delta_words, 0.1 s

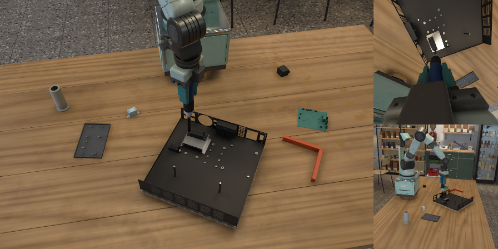R -11 665 674, 0 100 1, -56 1 -83, 32. Camera 892, -2 76 64, 100 2 0

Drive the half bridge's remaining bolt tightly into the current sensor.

R left 1 up 1 away 1 ccw 14 tipleft 1 close 10
